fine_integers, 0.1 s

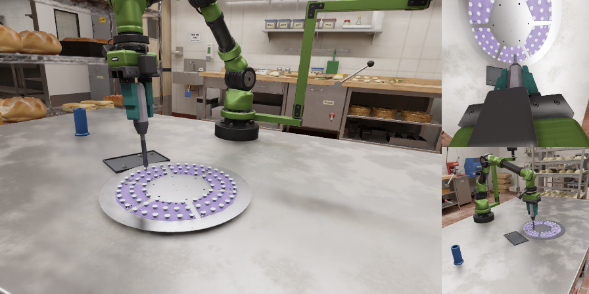R 489 -53 155, 2 11 -99, 100 -7 1, 30. Camera 933 319 263, -88 -36 -30, -39 92 5
48865,-5304,15457,-22442,-20945,-1352,3030

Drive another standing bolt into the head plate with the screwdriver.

52913,-2608,15661,-20175,-23668,-892,26
